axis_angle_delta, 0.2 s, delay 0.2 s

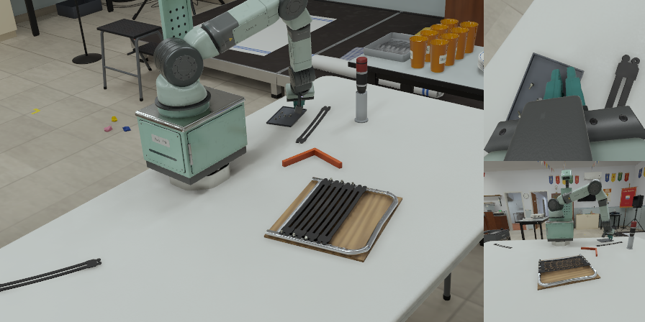R -25 530 35, -45 45 -77, 70 71 0, 10. Camera 1361 -1194 1006, -62 63 -47, 74 67 -8

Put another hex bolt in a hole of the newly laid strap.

position: 0.1 0.2 -1.2
